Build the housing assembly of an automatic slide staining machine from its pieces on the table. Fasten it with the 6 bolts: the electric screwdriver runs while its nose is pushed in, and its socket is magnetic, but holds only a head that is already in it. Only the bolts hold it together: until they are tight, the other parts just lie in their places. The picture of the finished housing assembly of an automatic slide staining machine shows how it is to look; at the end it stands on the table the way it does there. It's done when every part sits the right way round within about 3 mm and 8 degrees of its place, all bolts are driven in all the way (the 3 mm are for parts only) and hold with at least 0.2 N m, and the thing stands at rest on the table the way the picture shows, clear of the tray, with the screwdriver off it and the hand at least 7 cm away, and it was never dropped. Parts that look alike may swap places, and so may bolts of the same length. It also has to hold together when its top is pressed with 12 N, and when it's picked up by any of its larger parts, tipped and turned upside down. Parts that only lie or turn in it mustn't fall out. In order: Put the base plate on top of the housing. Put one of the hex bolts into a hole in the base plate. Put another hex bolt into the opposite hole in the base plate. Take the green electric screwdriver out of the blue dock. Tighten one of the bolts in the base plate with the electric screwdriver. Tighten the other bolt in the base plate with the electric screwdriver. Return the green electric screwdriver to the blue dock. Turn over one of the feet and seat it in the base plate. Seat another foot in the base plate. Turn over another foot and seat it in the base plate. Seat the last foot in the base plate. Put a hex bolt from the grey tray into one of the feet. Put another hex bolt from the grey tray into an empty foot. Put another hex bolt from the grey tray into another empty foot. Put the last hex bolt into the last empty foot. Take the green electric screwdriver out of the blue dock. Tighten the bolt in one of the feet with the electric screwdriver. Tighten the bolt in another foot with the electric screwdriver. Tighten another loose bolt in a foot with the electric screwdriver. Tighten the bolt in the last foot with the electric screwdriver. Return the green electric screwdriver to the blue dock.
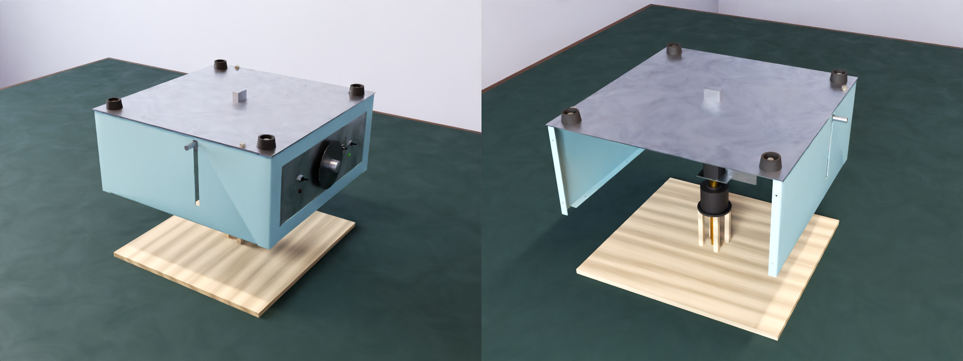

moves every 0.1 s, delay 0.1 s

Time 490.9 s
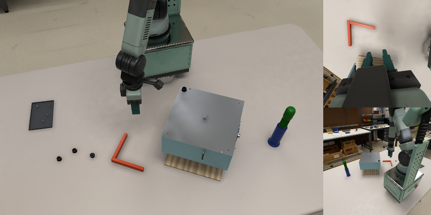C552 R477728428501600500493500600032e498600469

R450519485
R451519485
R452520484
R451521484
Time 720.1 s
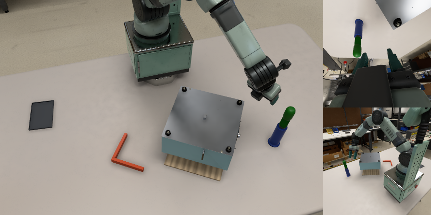C552 R596709427532590531432499573058e529616461

R543500489480500521500
R542504492486500515500
R534507494492500508500
R523508497496501504500
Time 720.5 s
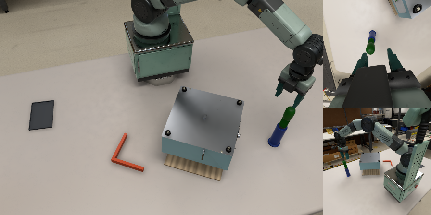C552 R614708423503600504431499573058e552626472

R512506498
R505503500
hold
hold
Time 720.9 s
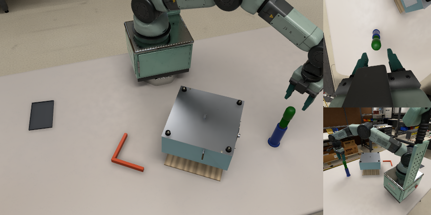C552 R620710422499600500432499573058e558634472

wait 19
R500502499
R499505498
R497510497
R495516496
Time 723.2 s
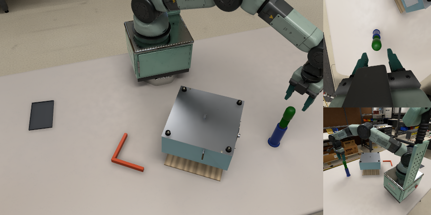C552 R620711422499600500432500573058e558634472

R494523495500500499490
R495529496
R498530497
R500528499
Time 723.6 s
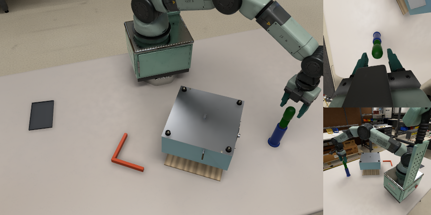C552 R618720420500600500432500573051e558636470

R499523499
R499515500
R499509500
hold
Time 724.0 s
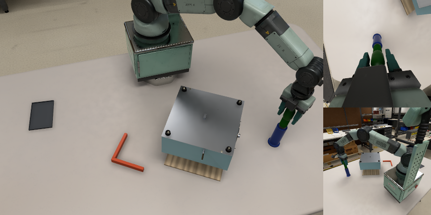C552 R618729420500600500432500573048e559640468

R500501500
R500500500500500500460
R500500500500500500460
R500500500500500500460
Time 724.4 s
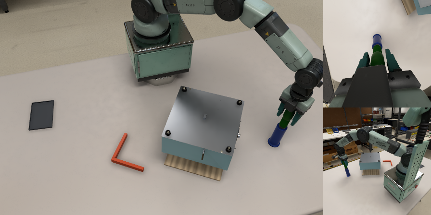C552 R617730420500600500432500573048e559640468

R500500500500500500463
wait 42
R500498500
R500496500
R500489500
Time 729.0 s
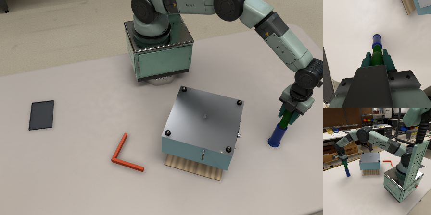C552 R617730420500600500432500573034e559640468

R501481500
R501471500
R501463499
R501457499
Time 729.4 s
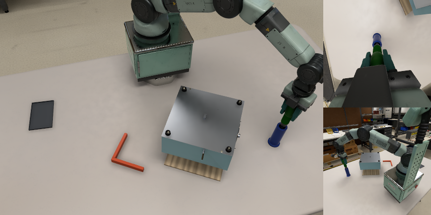C552 R617724420500600500432500573034e558637469

R499456499
R496455500
R491454501
R485457504
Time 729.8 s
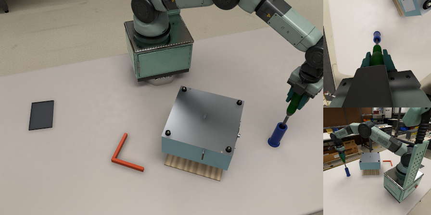C552 R617706420500600500432500573034e555631471

R477459506
R468462508
R460467510e466460514
R455470512
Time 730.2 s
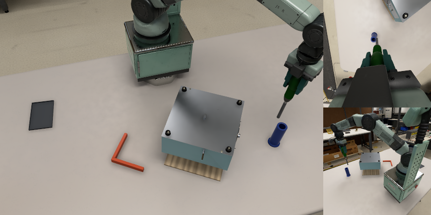C552 R608689422500600500432500573034e548618476

R453473513
R456478513
R460485511
R467491508
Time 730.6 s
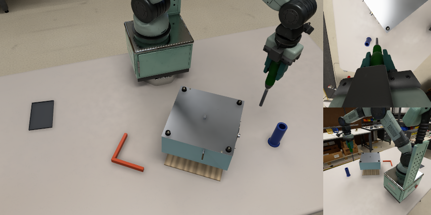C552 R590678427501600500432501573034e532602483

R478497505
R487499503
hold
hold
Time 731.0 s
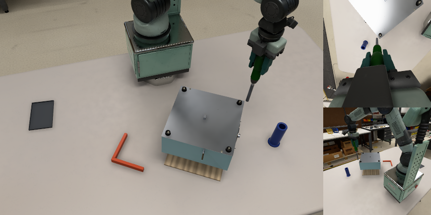C552 R579676429501600500432500573034e525597487

hold
R500499500
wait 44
R498499501
R495500502
R492501503
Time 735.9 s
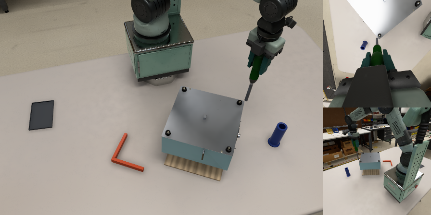C552 R579677430500600500432500573034e525597488

R490502504
R490503504
R493503502
R496503501
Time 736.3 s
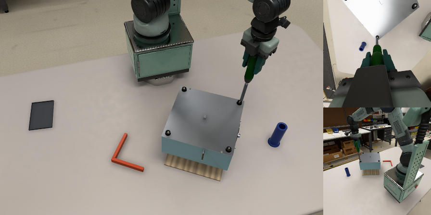C552 R575678431500600500432500573034e523595489

R498502500
R500502500
R501502500
R501503500
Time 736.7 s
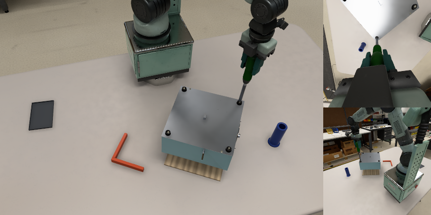C552 R574679431500600500432500573034e522595490

R500503500
R500503500
R500503500
R500502500
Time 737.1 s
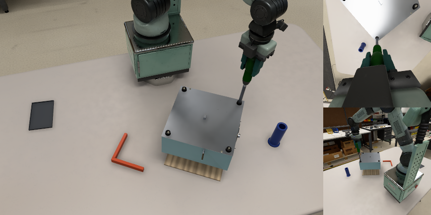C552 R574680431500600500432500573034e523595489

hold
R500502500
R501502500
R501502501
hold
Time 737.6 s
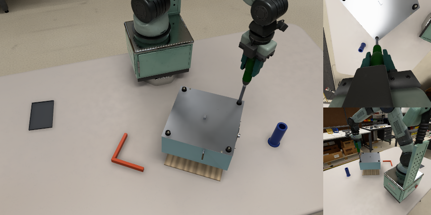C552 R574681431500600500432500573034e523595489

R500502501
hold
R499502500
R499502499
hold
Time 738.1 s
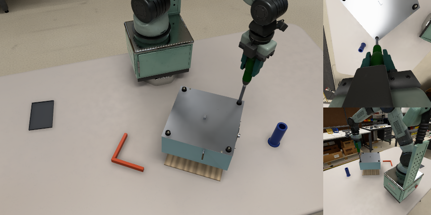C552 R574681431500600500432500573034e523595489

R501502499
hold
R501501499
R501501500
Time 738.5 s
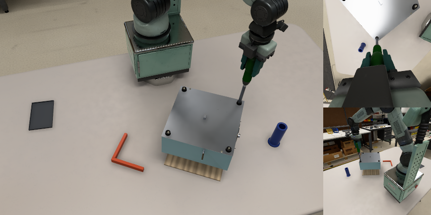C552 R574681431500600500432500573034e523595489

hold
R500501501
R499500501
R499499500
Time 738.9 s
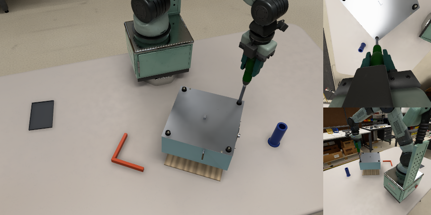C552 R574681431500600500432500573034e523595489

R499499500
R499498500
hold
R500498500
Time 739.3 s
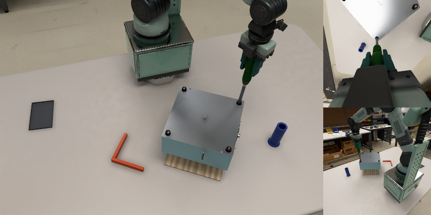C552 R574680431500600500432500573034e522595489

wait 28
R500499499
R499499498501500499500
hold
hold
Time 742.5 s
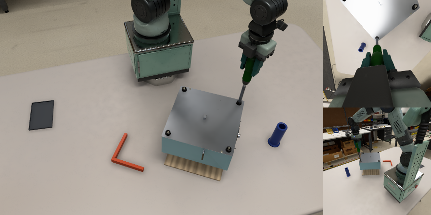C552 R574680431501600500432500573034e522595489

hold
R500500500
R500501500
R500501500
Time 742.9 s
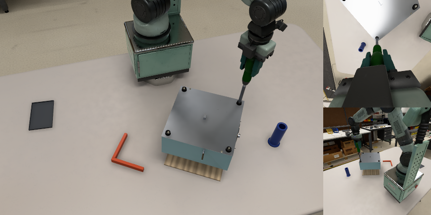C552 R574680431501600501432500573034e522595489

hold
R500500500
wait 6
R500501500
R501503500499500500500
R501504501499500501500
R501504500
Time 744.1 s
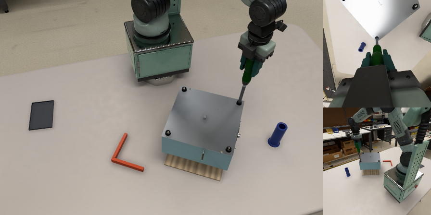C552 R574681431501600501432500573034e522595489

R500504500
hold
R500504500
hold
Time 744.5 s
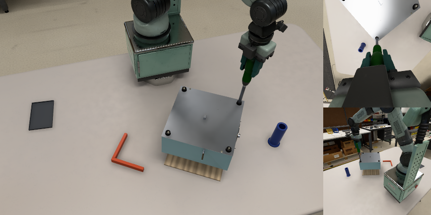C552 R574681431500600500432500573034e523595489

hold
hold
hold
hold
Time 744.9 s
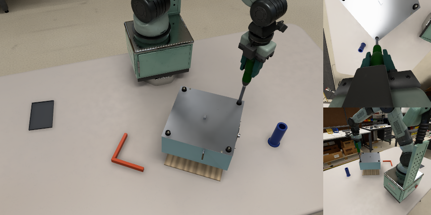C552 R574681431500600500432500573034e523595489

hold
R500501500
R500499499
R500499499
